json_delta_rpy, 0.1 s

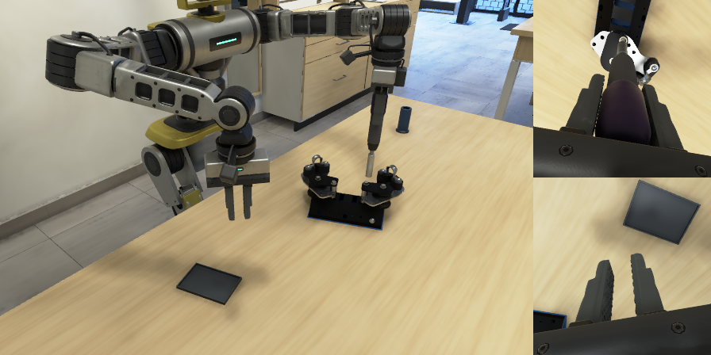R 468 -340 181, 0 0 -100, -65 -76 0, 18. L 545 49 273, 0 -1 -100, -39 92 -1, 35. Base. Camera 919 -796 638, -55 66 -51, 77 64 0

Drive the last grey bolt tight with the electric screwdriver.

{"left": {"position": {"x": 7.5, "y": 4.5, "z": 1.9}, "rotation": {"roll": 0.0, "pitch": 0.0, "yaw": 3.2}, "grip": 0.22}}
